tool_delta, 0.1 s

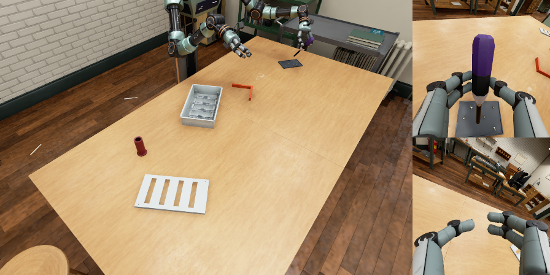R 182 513 991, 61 36 -71, -52 -49 -70, 20, tips 0 -19 129, 12 18 131, -12 18 131. L 646 711 1524, 0 60 -80, -96 -21 -16, 24, tips 0 20 146, 12 -21 146, -12 -21 146. Base. Camera 877, -1 72 69, 100 1 0

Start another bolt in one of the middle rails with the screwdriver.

R500500500500500500500t500501500i500500500m500500500 L503483507519491488485t500476489i500517494m500519492 B500500500
